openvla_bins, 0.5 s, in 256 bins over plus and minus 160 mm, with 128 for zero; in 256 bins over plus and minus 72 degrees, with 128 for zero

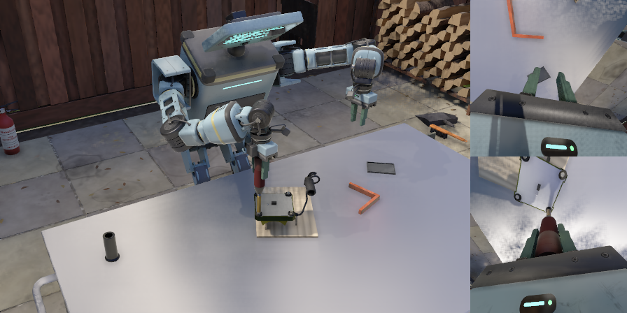R 80 50 1663, 1 85 52, 57 42 -70, 36. L 464 -137 1959, 0 86 52, -60 -41 69, 34. Base. Camera 1170, 0 -86 -52

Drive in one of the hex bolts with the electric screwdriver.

128 130 129 128 128 128 2 128 128 128 128 128 128 79 128 128 128
